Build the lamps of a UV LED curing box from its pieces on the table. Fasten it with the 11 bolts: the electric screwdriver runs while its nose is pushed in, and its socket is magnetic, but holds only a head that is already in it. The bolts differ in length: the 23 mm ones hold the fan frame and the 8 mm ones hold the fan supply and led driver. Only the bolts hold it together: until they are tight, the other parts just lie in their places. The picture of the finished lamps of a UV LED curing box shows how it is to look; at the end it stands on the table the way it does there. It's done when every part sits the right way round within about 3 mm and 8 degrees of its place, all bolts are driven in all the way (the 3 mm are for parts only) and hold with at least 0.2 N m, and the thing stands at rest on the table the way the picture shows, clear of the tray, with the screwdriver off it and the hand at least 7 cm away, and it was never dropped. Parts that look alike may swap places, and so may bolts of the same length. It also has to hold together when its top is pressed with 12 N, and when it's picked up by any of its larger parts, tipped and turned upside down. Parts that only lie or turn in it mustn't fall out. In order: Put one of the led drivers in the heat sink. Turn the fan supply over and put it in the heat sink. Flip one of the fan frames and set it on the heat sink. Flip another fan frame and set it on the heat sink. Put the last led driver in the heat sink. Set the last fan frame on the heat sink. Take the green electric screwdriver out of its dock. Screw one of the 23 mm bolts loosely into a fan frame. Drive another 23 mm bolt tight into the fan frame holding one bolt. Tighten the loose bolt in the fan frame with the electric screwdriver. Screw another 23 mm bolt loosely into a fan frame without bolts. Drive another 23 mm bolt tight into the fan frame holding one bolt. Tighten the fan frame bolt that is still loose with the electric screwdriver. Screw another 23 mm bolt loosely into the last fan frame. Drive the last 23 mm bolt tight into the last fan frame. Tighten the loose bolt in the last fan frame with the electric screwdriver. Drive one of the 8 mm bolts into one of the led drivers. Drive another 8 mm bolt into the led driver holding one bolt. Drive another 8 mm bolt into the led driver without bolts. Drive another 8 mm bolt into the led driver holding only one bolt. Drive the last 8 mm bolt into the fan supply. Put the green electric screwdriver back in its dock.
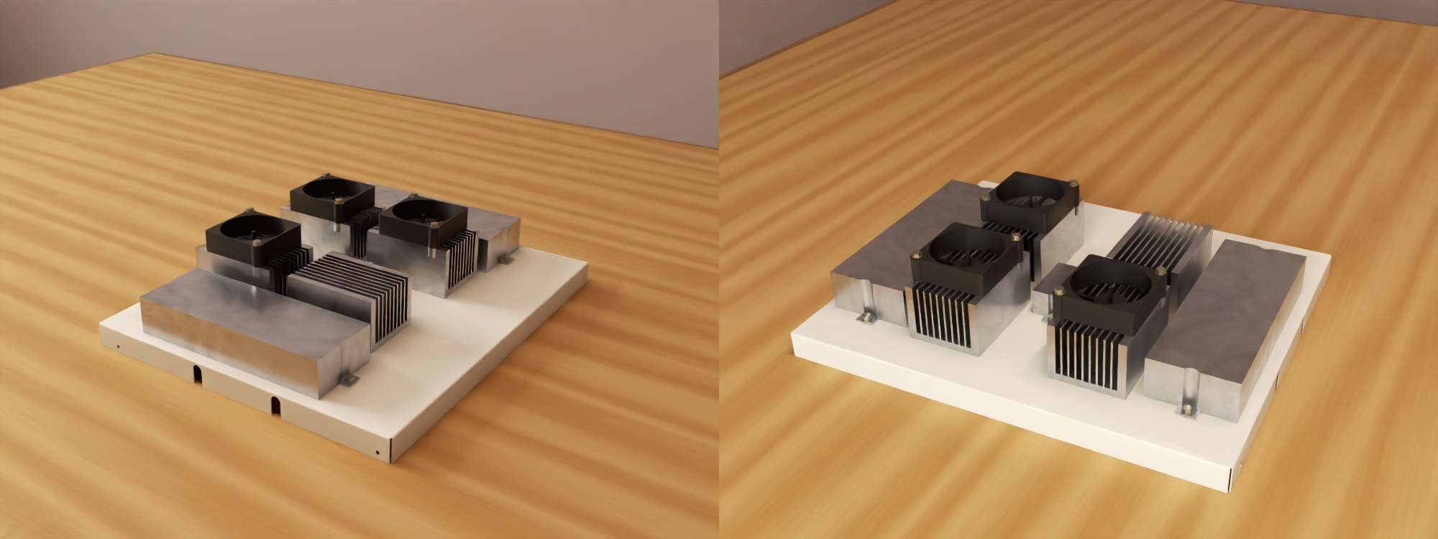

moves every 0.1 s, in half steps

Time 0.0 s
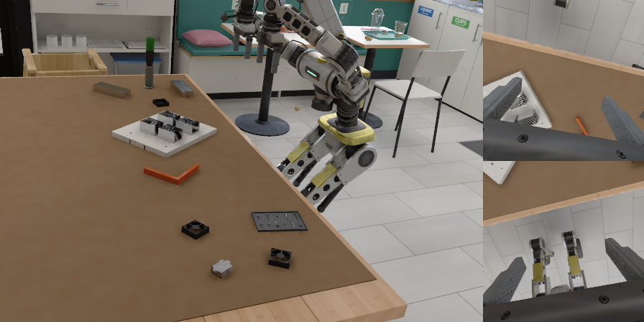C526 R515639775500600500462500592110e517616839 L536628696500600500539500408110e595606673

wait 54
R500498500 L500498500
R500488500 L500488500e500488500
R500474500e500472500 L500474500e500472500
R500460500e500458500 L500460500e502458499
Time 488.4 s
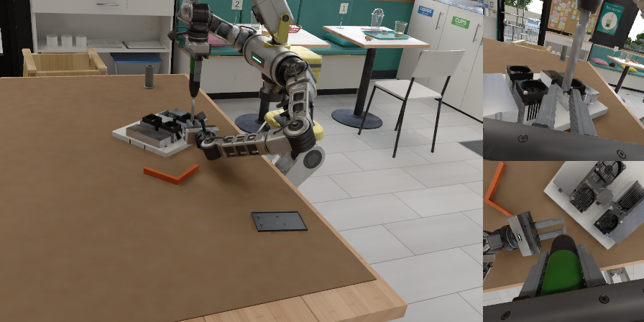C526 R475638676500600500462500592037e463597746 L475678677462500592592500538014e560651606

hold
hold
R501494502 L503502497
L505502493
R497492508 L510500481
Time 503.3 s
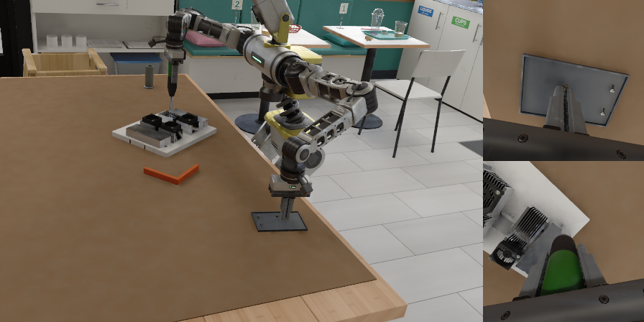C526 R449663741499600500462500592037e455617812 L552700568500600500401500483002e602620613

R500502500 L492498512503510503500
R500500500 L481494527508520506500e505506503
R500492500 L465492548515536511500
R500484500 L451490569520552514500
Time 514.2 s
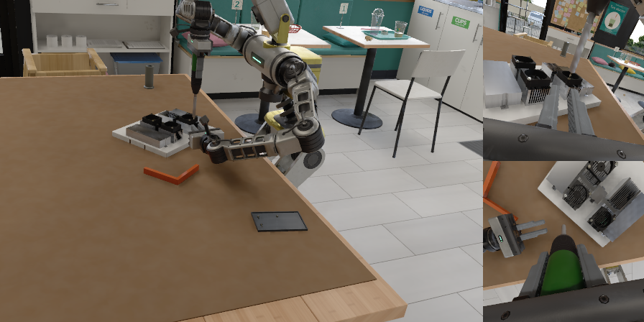C526 R476637683499600499462501592037e461595751 L480679668460506592591490540013e566650606

R519508581 L543512442494494447500
R522512590 L548516440495492436500
R524514595 L550518436494488431500
R524516593e483504578 L550518433492484430503
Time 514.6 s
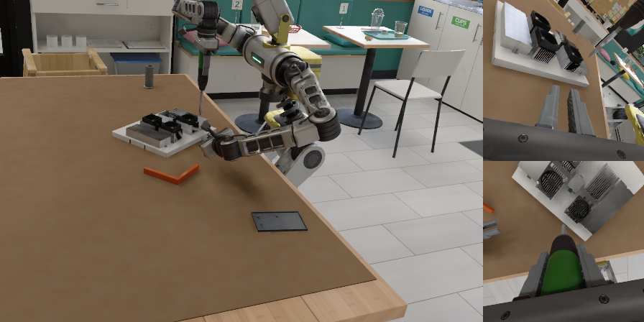C526 R481640703499600499462501592037e455596767 L491682654462529588573451548015e577639605

R523520585 L552518434492478430500
R520524575 L552518434492474433497
R514530554 L552518434491472434500
R509534532 L549516431492468436500
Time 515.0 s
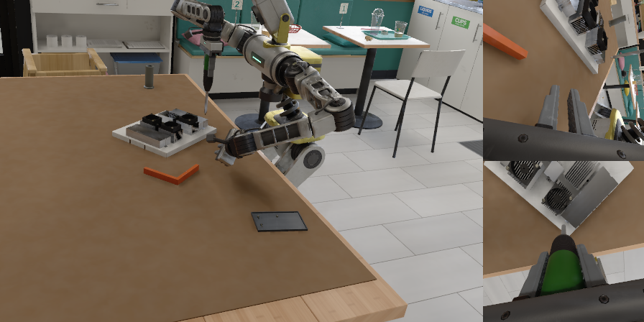C526 R485645716500600499462501592037e453599781 L501685641465550579535429561013e586631606

R505530515 L551518430491464437500
R501522504 L552518432489460441497
L552516432486458444508
R500500500 L552516432487454445500
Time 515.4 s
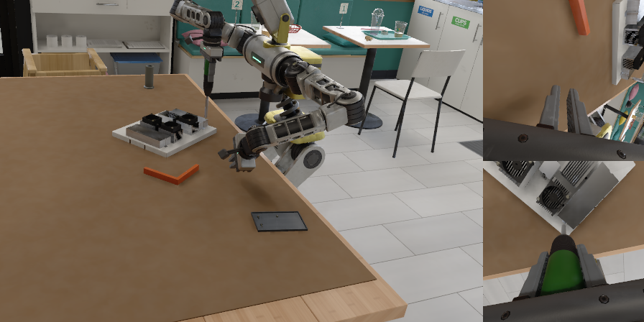C526 R485651718500600499462500592037e452602782 L512689626471571564482430569011e593626609

L552514432485450449500
L552514432484450451500e523490512
Re504494502 L551514430482448455500
R500498500 L551516430482444458500
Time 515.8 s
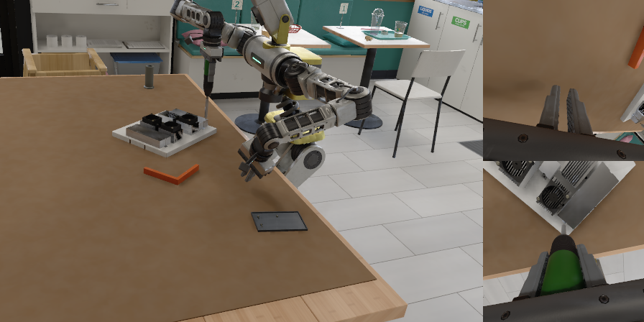C526 R485651718500600500462500592037e452602782 L525693608481588542429458556011e599623611

L553514430480442462503
L552512429478440466500
L554512427477438470497e518488511
L553512430474438473500
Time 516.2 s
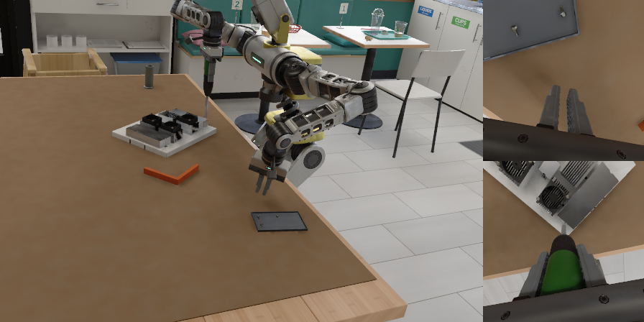C526 R485651718500600499462500592037e452601782 L537696592490598520403486520011e602619614

L550510433475440477500
L547510438476446481500
L538506452481458487500
L524504469488472492500
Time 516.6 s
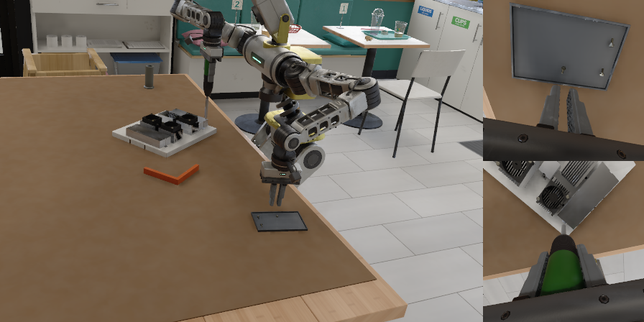C526 R485651718500600499462500592037e452601782 L546697580498600502401499485011e604617615

L511502485493486495503
hold
L501500502500500500497
hold
